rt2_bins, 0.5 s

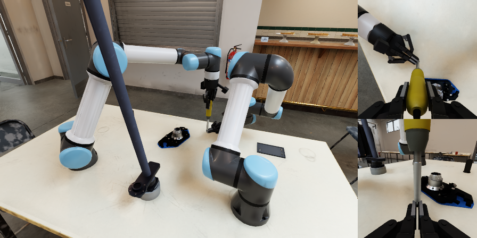R 480 -174 72, -60 79 -15, 80 60 0, 3. L 466 -155 250, 1 -1 -100, -97 26 -1, 29. Camera -506 -309 682, 83 28 -48, 33 -94 1

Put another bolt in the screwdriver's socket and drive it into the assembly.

0 128 128 128 128 128 128 248 128 128 126 129 128 110 196
